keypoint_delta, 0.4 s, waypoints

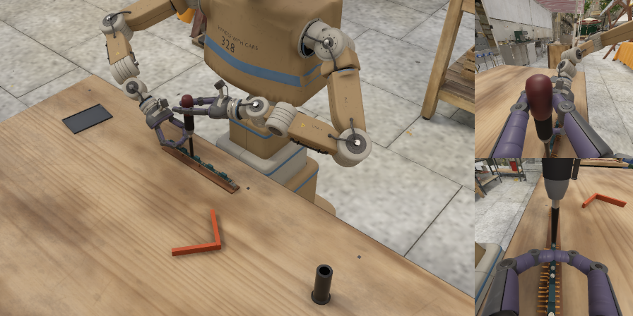R -186 1122 1308, 64 50 -58, -67 0 -74, 0, tips 0 -6 130, 0 5 130. L -162 956 1305, -90 15 41, 42 -2 91, 14, tips 0 -8 150, 0 -38 157. Base. Camera 1178, -1 67 74, 100 1 0

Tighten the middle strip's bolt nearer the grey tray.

R500500500t500502498i500495497 L500499500494501488505501513t508451460i492562484
